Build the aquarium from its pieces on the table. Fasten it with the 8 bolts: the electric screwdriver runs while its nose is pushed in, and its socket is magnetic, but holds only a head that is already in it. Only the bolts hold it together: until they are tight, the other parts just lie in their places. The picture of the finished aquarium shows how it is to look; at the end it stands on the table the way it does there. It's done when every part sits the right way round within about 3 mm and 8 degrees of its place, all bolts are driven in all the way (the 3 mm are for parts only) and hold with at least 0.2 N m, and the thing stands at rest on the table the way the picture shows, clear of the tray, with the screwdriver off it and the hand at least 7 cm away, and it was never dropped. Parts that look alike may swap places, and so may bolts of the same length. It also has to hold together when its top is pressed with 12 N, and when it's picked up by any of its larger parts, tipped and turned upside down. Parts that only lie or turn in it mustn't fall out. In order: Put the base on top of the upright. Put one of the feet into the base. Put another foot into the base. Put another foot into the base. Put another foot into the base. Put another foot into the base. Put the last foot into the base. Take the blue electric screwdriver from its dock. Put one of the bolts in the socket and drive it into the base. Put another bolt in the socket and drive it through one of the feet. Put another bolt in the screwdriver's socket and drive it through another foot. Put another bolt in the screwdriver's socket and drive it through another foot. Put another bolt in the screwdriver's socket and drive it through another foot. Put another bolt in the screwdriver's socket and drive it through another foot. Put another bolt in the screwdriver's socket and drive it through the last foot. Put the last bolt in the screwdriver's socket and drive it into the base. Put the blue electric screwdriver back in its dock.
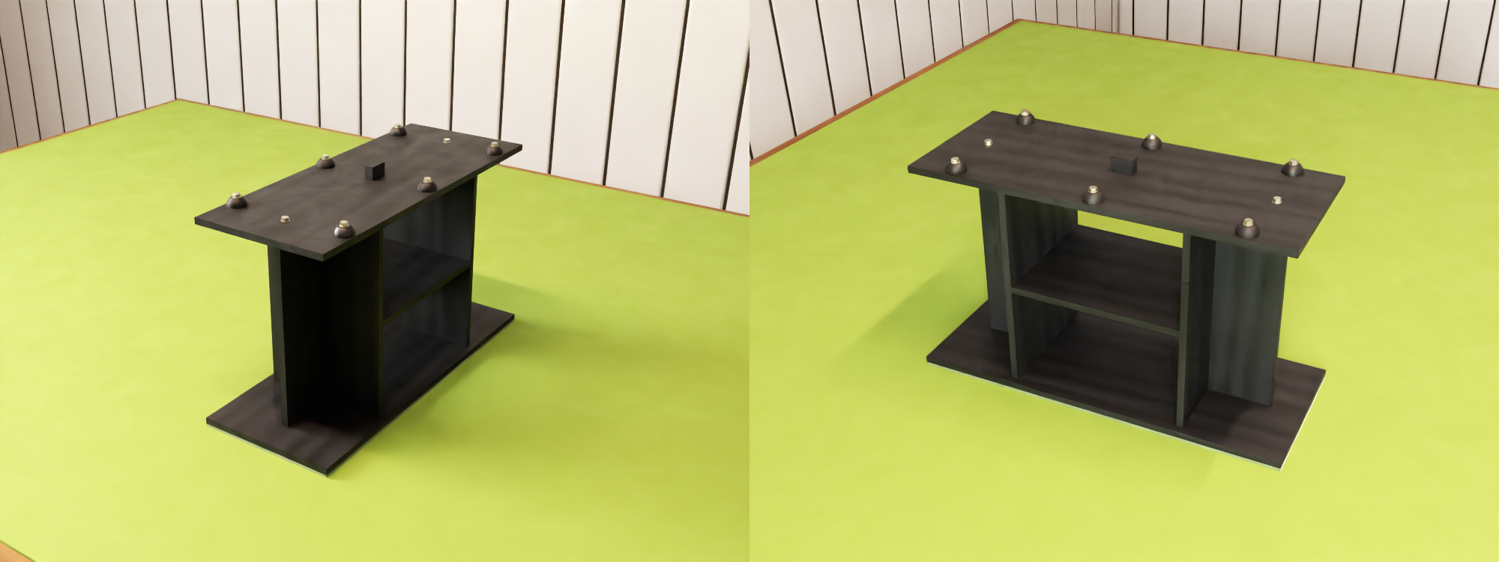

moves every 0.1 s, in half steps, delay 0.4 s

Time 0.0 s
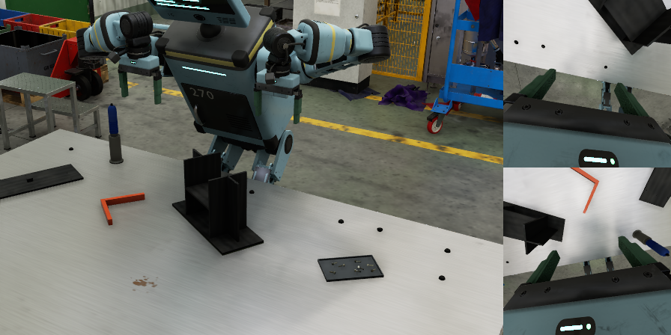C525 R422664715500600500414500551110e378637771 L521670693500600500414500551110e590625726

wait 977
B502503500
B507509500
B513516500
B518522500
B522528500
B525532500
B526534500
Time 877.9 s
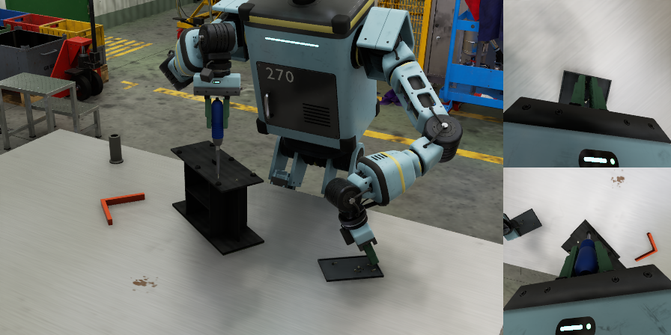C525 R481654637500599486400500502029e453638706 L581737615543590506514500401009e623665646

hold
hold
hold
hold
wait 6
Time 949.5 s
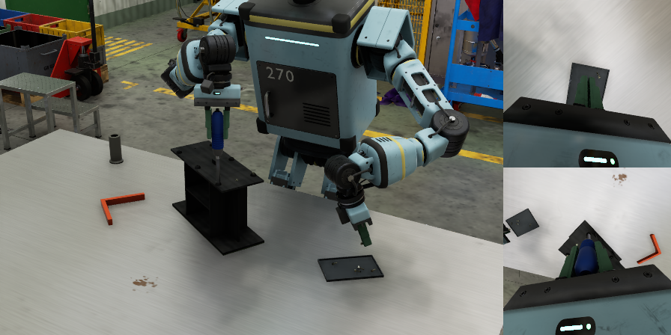C525 R481662638499599486400500502029e454644707 L574723617533594503511499401002e626661646

L412430530501512547500
L413432532503512546500
L411438534503514544500e495500497
L405448535505514546500
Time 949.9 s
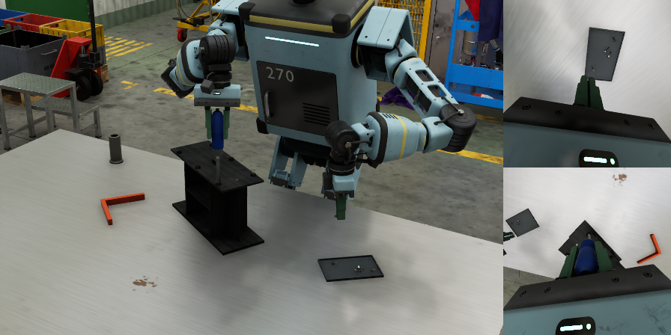C525 R481662638499599486400500502029e454644707 L554706624497600500500500400002e630657645

L400458538505514546500
L398470541507512545500
L398478539507512545500
L394478542509512545500
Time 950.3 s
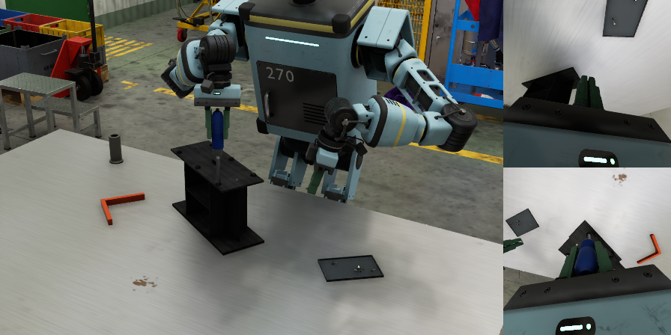C525 R481662638499599486400500502029e454644707 L535692632464593504490500401002e629658645

L392480542509512545500
L396488541508512541500e448544515
L404498538509510535500
L429514524506506521500
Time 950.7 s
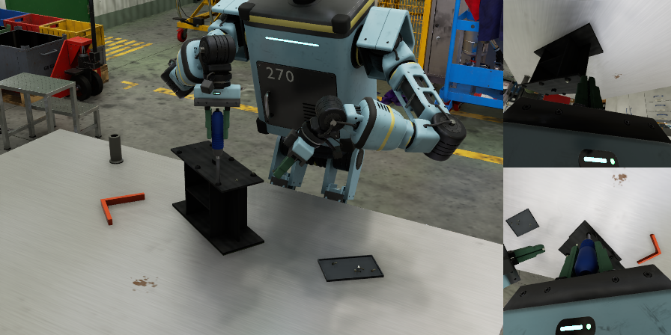C525 R481662638499599486400500502029e454644707 L512686641436576513480501402002e621666646

L454526515
L473524507500500502500
L484516503
L490512502
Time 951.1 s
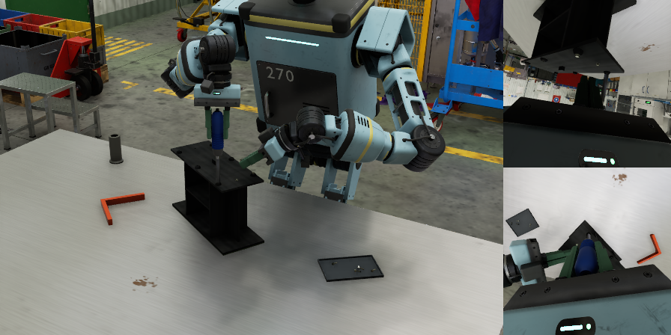C525 R481662638499599486400500502029e454644707 L493685649421557523473501404002e609675649

L494508501
L496506501
hold
hold
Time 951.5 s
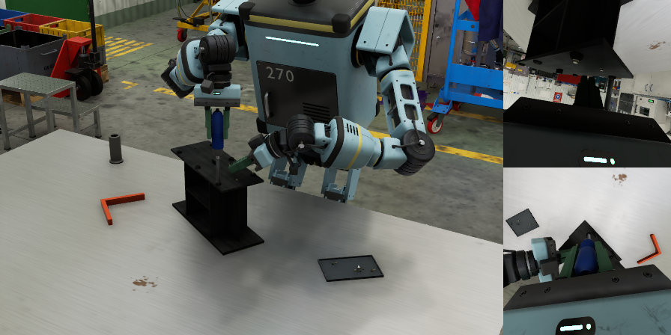C525 R481662638499599486400500502029e454644707 L488689650420556523473501404002e606677650

L500502498
hold
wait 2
L500504500
L500512500
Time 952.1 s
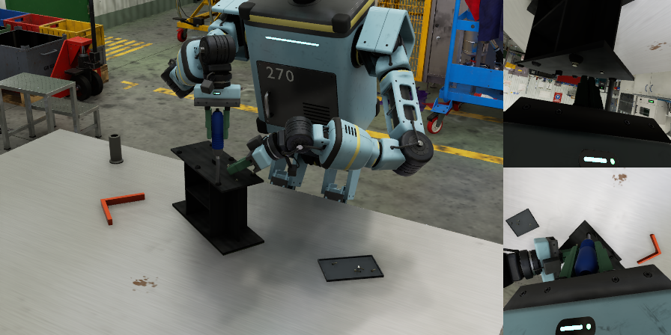C525 R481662638499599486400500502029e454644707 L488690650420556523473501404002e605677651

L500518498
L500518498
L500512500
L500512500
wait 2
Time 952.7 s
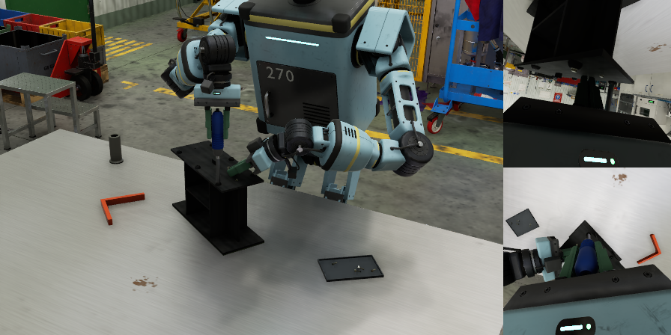C525 R481662638499599486400500502029e454644707 L488692650421556523473500404002e606678651

hold
Le496512509
hold
hold
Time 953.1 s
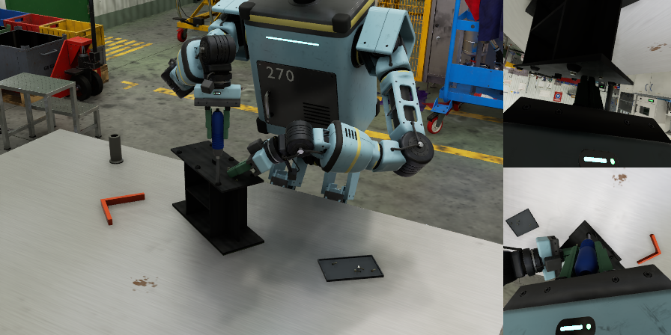C525 R481662638499599486400499502029e454644707 L488692650420555523473500404002e606679652

hold
hold
hold
hold
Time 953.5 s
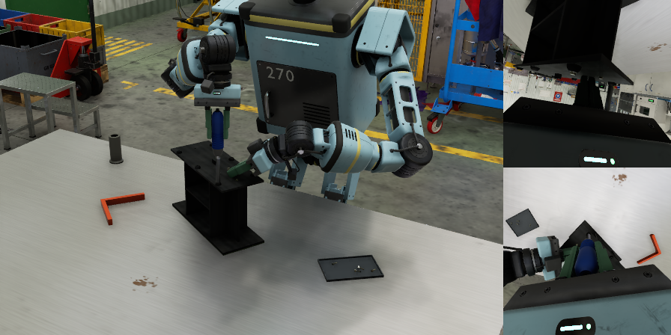C525 R481662638499599486400499502029e454644707 L488692650420555523473500404002e605680653

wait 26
R500500498
R500480498e491476498
R506462509502510500500e484462499
R515446536500532498500e476454505
R522450549500544498500e472454512
R524472548500544500500e474464511
R519498535502534500500e481482508 L500512500500500498500
R512508518502520500500
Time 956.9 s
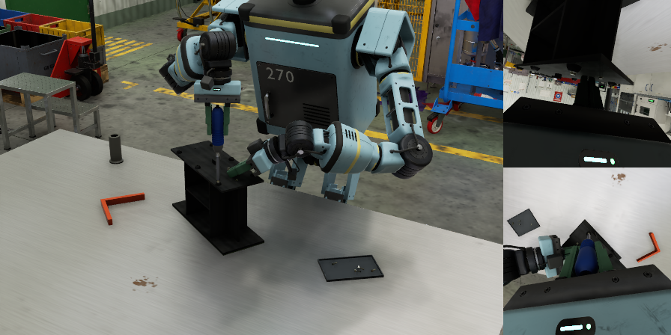C525 R481658638499599487400500505029e452640707 L488692650420555523473500404002e605680652

R502512508502510498500e491496506 L500514500
R498512502
R498508500500500500500e491490506
Re491486506
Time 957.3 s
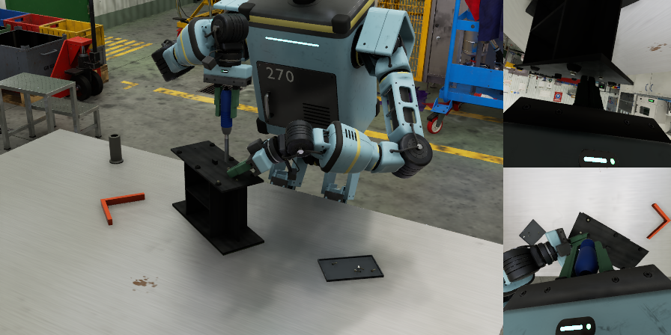C525 R487651648495599487407500536029e447633709 L488692650420555523473500404002e605680652

R500502498
hold
hold
hold
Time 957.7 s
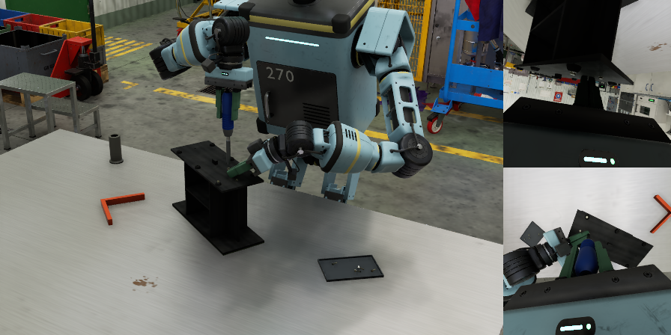C525 R487654649495599488408500538029e445630710 L488692650420555523473500404002e606680653

L500512500
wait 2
Re504512499
Re509526496
Re511526496
hold
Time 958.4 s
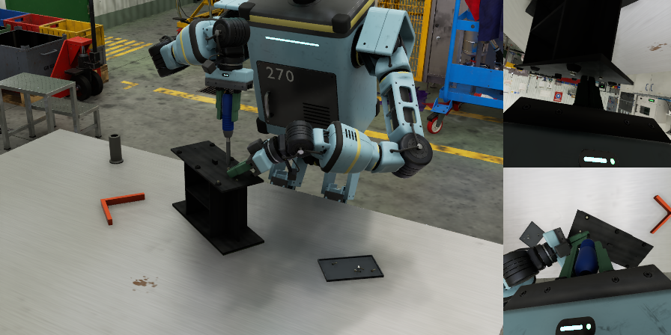C525 R487654649495599488408500538029e445630710 L488692650420555523473500404002e606680653

hold
hold
hold
hold
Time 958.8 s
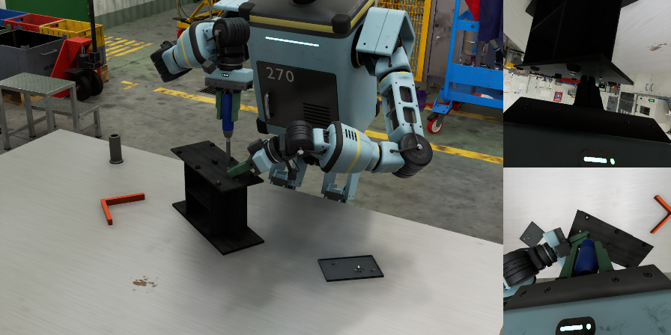C525 R487654649495599488408500538029e447635710 L488692650420555523473500404002e605680653

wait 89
R498502502500510500500
R498506502500520500500
R498506502500526500500
R498504502500524500500
R498502500500516500500
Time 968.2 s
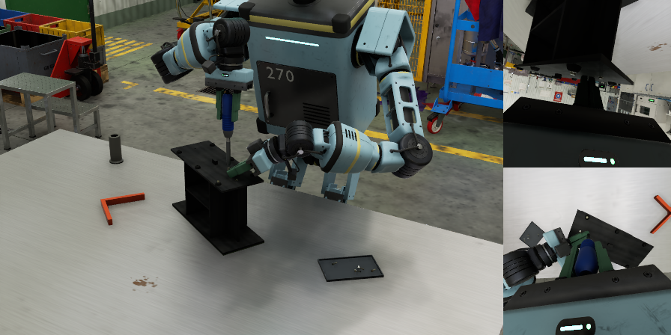C525 R487654649495599488408500539029e447635710 L488692650420555523473500404002e605680653

hold
hold
R500502500
hold
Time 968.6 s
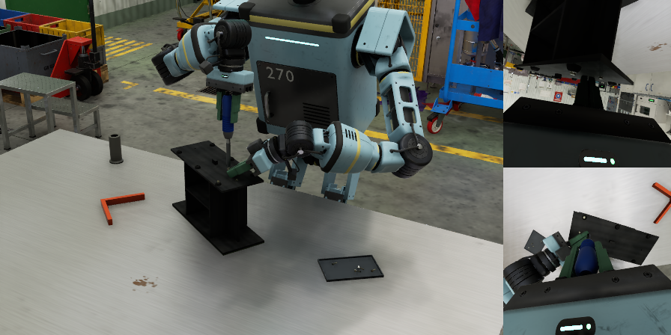C525 R487655650493599489416500554029e447636709 L488692650420555523473500404002e605680653

hold
hold
R500500498
R500502498
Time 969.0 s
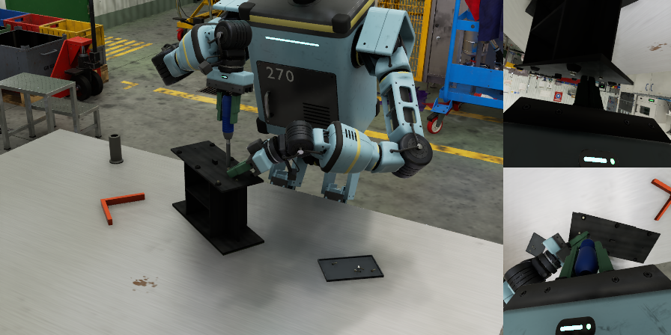C525 R487655650493599489417500555029e447636709 L488692650420555523473500404002e605680653

hold
R500502500
R498502500
hold
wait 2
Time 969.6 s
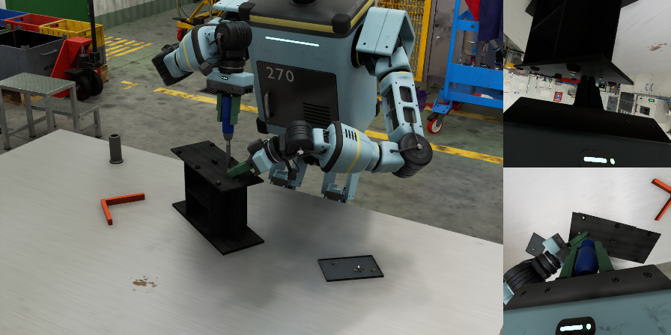C525 R487656650493599489417500555029e447636709 L488692650420555523473500404002e605680653

hold
Re496492501
hold
hold
hold
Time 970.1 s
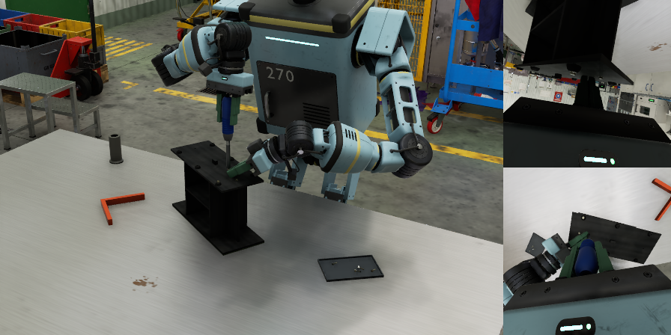C525 R486656650493599489417500555029e447636710 L488692650420555523473500404002e605680653

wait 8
R500498500
R500496500
R500498498
hold
R500502498
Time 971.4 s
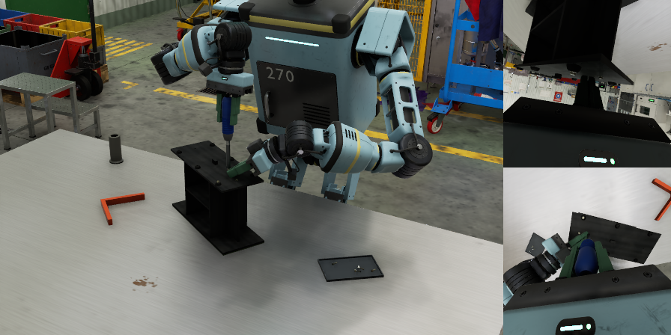C525 R486656650493599489417500555029e447635710 L488692650420555523473500404002e605680653

hold
hold
R500502500
hold
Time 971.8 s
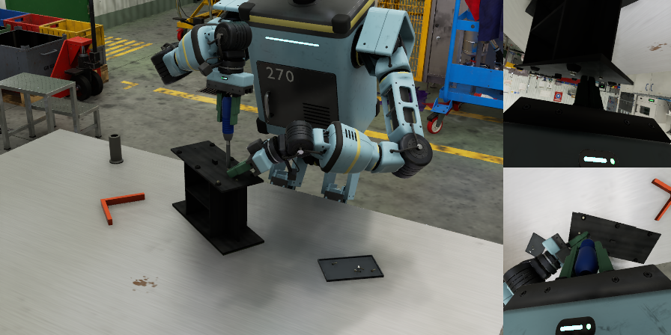C525 R486656650493599489417500555029e447635710 L488692650420555523473500404002e605680653

hold
hold
hold
R500500500
hold
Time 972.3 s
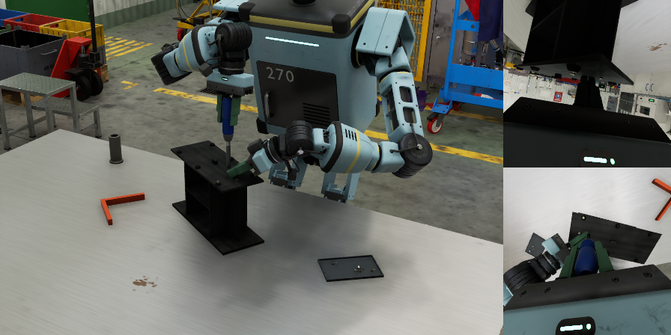C525 R487657650492599489417500555029e447636710 L488692650420555523473500404002e605680653

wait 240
L502508500
L502504500
L502502500
L502502500500500498514
L502502500500500500508
R500498500
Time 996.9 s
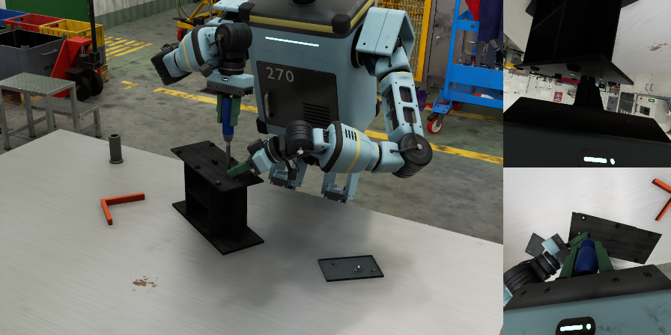C525 R487657650492599489417500555029e447636710 L488692650420555523473500404002e605680653

R498484502 L512494498
R500468508e494472501 L525482493500500498500
R503468534e474462513 L549472480498500490500
R505480566e451460530 L571472469494500481500
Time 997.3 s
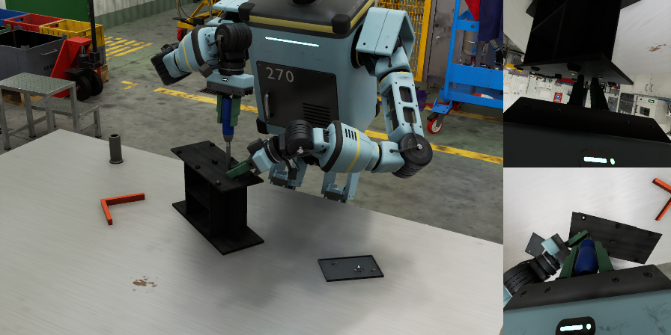C525 R487657650493599489417500555029e447636710 L488692650420556523473500404009e606680652

R505492587e441458542 L584488461492498471500
R504496591e442452548 L589504454490498461500
R504500579e454454544 L594512449489498457500
R502504561e466464533 L597516446489500455500
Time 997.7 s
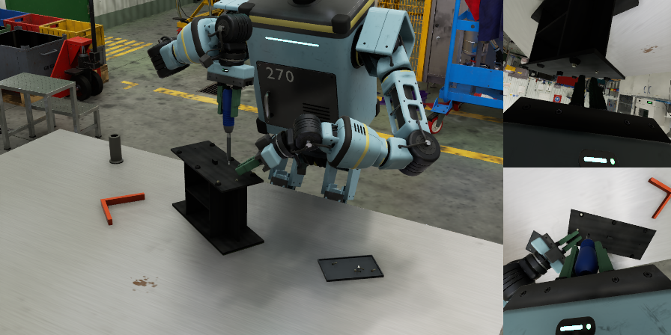C525 R487651657492599488417500555029e441629713 L498687646424562521473500404009e612675649

R502508538e478476523 L597520446489500455500
R500512520e489486515 L595526446489498455500
R500510508e494488509 L590536449487498454500
R500510502e497488505 L587552454489498453500
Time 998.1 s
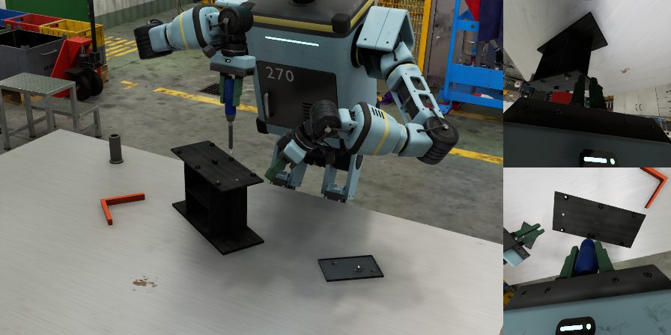C525 R488651673492599488417500555029e431620722 L518689635446583515474500403009e621664645

R500506500e497486505 L581564457489498453500
R500502500 L577568458489498455500
Re499490504 L574568461489498455500
L574570461489498455500
